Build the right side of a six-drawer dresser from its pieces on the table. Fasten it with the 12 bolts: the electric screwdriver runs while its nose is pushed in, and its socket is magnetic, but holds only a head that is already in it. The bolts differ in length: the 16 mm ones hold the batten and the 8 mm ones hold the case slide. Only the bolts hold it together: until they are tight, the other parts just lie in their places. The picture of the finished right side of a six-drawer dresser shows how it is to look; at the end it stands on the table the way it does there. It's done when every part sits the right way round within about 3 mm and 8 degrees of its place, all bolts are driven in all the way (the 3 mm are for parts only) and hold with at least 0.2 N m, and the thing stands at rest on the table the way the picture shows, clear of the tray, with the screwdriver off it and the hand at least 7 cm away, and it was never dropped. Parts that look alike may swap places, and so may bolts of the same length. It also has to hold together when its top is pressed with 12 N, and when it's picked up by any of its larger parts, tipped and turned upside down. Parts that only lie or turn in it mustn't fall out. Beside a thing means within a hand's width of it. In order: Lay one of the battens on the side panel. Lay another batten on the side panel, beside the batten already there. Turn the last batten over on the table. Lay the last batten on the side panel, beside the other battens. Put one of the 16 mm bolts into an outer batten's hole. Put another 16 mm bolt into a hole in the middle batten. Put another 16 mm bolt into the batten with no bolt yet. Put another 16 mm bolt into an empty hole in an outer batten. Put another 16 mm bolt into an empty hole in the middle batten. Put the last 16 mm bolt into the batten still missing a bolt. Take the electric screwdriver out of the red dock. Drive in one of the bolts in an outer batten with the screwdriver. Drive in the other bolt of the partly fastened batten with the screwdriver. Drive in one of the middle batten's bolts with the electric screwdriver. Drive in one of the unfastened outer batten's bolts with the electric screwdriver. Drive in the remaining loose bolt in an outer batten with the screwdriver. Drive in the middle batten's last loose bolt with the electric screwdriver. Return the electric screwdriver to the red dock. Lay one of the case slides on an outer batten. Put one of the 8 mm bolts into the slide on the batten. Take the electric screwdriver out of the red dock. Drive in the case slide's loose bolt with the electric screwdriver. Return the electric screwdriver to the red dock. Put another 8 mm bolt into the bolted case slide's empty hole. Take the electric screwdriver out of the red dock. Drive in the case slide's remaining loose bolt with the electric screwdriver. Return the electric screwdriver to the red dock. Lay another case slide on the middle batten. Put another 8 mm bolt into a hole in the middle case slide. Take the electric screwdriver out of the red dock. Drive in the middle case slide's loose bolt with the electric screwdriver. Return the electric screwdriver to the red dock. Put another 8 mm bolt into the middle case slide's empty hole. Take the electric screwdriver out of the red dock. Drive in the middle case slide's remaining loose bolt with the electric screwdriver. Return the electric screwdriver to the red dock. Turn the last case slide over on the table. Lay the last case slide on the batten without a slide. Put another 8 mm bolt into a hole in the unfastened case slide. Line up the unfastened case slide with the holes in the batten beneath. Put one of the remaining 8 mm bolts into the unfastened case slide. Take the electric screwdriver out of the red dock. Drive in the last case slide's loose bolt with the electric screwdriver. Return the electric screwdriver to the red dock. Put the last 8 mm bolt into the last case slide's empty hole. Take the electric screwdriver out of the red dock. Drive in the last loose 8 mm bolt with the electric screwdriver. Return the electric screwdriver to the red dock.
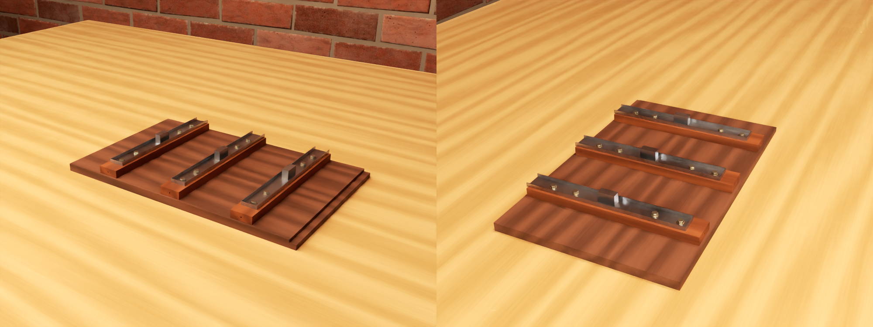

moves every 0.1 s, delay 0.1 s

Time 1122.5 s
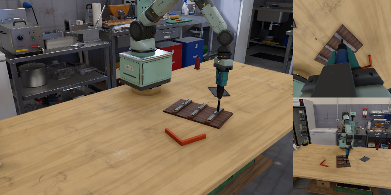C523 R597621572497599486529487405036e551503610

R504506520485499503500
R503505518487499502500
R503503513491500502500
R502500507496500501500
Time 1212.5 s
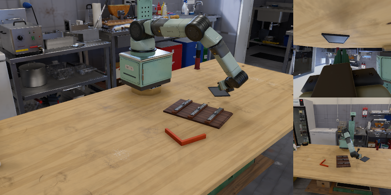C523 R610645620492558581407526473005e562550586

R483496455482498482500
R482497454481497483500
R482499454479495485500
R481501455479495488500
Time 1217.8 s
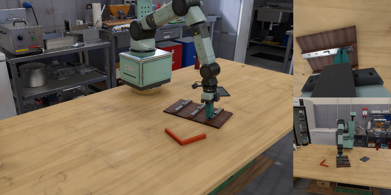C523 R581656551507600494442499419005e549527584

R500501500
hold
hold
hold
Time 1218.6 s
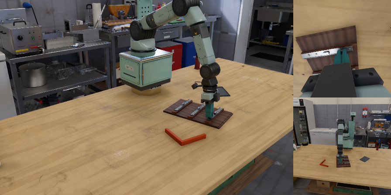C523 R581656551507600494442499419005e549527584

hold
hold
hold
hold
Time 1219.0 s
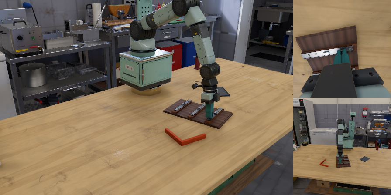C523 R581656551507600494442499419005e549527584

hold
R500501500500500500490
hold
R500501500500500500514
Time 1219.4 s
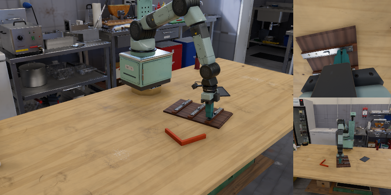C523 R581656551507600494442499419005e548527584

R500501500500500500511
hold
hold
hold
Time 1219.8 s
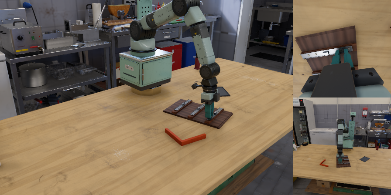C523 R581656551507600494442499419015e548527584

hold
R500499501
R500497501
R500495500500500500510
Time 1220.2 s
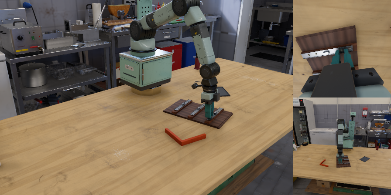C523 R581656551507600494442499419016e548526584

R500495499
R500495499
hold
hold
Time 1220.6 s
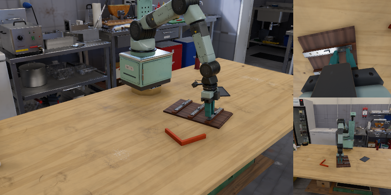C523 R581654551507600494442499419026e548525584

hold
hold
hold
hold
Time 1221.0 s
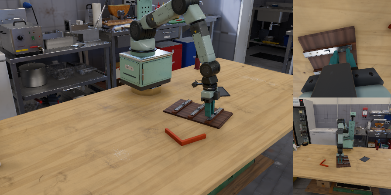C523 R581654551507600494442499419026e548525584

hold
hold
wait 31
R500499500500500500530
R501494501500497500500
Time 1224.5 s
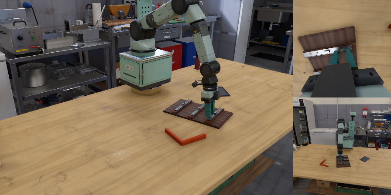C523 R581654551507600494442499419026e548525584

R502489501500493501500
R503490501500485502500
R504493502500477502500
R503497502499473502500
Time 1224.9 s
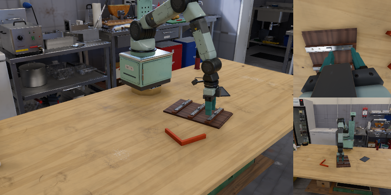C523 R582650552506600496461498408056e546523585

R503499501499471502500
R503500502500471502500
R503500502500471502500
R503500502500471502500
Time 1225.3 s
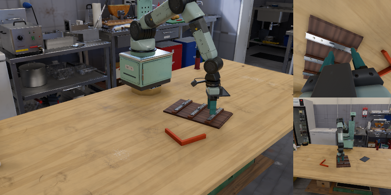C523 R583649553504600497504497400056e543524582

R503500502500470502500
R503500501500471502500
R504501501500471502500
R503500501500472502500
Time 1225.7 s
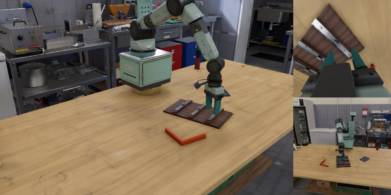C523 R585650553502600498548498412056e541526579

R503500501500473501500
R503500501501476501500
R502501501501480501500
R502501502500486500500
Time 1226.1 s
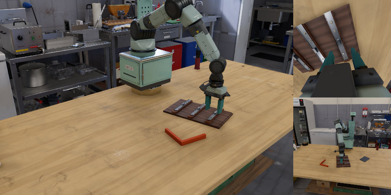C523 R586650554501600500576499435056e539528577

R502502502500490500500
R501501501500495501500
hold
R500500500500500500500
